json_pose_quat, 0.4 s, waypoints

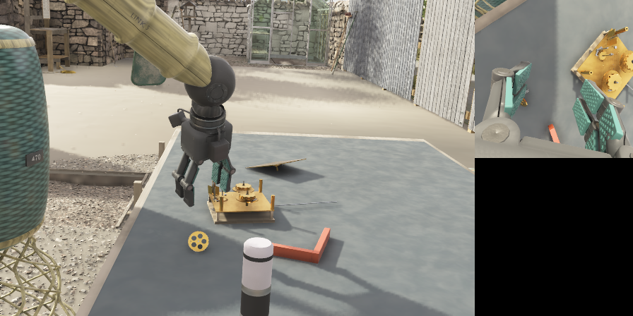R 621 -61 107, -14 34 -93, 62 76 19, 71. Camera 924 -986 428, -24 94 -26, 96 26 5
{"arm": {"position": [0.621, -0.061, 0.107], "rotation": [0.121, -0.313, -0.931, -0.140], "gripper": 0.071}}

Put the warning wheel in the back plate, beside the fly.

{"arm": {"position": [0.627, -0.121, 0.084], "rotation": [0.186, -0.499, -0.831, -0.162], "gripper": 0.067}}
